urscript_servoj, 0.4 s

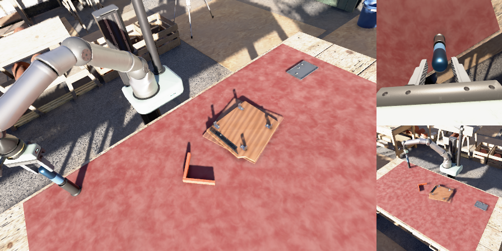R joints 53 40 -11 60 7 80 -33, 364 -543 213, 0 0 -100, -50 -86 0, 46. Torso joints 404. Base. Camera 1001 -239 808, -57 27 -77, 58 80 -15
servoj([0.9289, 0.6985, -0.1968, 1.0558, 0.1258, 1.4004, -0.5762])
rq_move(147)
set_torso([0.404])
set_base([0.000, 0.000, 0.0000])

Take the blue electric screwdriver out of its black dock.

servoj([0.9268, 0.7170, -0.1935, 1.1401, 0.1295, 1.2973, -0.5832])
rq_move(124)
